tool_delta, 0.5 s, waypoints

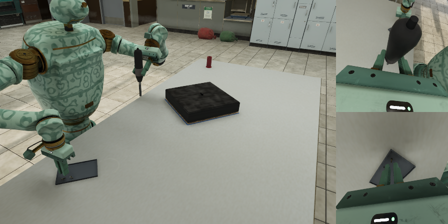R -382 609 627, 0 100 1, -90 0 44, 10. L -125 356 966, -38 65 -66, -87 0 49, 35. Base. Camera 1407, 0 50 87, 100 0 0

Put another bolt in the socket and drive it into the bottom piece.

R499501521500500484500 L501500499500500500491
